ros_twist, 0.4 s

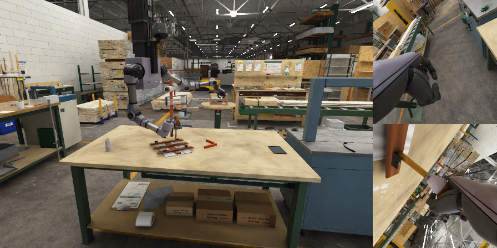R 358 22 908, 60 79 -10, -80 59 -13, 0, tips 35 63 103, 21 37 68, 5 36 68, -11 32 64, -25 29 62. L 503 773 1058, 0 1 -100, -78 -63 0, 2, tips 16 -34 109, 22 -58 110, 5 -43 74, -11 -40 66, -27 -38 59. Base. Camera 1084 -1553 1384, -39 88 -26, 92 40 0

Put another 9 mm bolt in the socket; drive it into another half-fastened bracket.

right_twist: {linear: {x: 0.000, y: 0.000, z: 0.000}, angular: {x: 0.00, y: 0.00, z: 0.00}}
right_gripper: {position: 0.000}
right_thumb: {thumb_x: 0.000, thumb_y: 0.000, thumb_z: 0.000}
right_index: {index_x: 0.000, index_y: 0.000, index_z: 0.000}
right_middle: {middle_x: 0.000, middle_y: 0.000, middle_z: 0.000}
right_ring: {ring_x: 0.000, ring_y: 0.000, ring_z: 0.000}
right_little: {little_x: 0.000, little_y: 0.000, little_z: 0.000}
left_twist: {linear: {x: 0.000, y: 0.000, z: 0.000}, angular: {x: 0.00, y: 0.00, z: 0.00}}
left_gripper: {position: 0.002}
left_thumb: {thumb_x: 0.000, thumb_y: 0.000, thumb_z: 0.000}
left_index: {index_x: 0.000, index_y: 0.000, index_z: 0.000}
left_middle: {middle_x: 0.000, middle_y: 0.000, middle_z: 0.000}
left_ring: {ring_x: 0.000, ring_y: 0.000, ring_z: 0.000}
left_little: {little_x: 0.000, little_y: 0.000, little_z: 0.000}
cmd_vel: {linear: {x: 0.000, y: 0.000}, angular: {z: 0.000}}
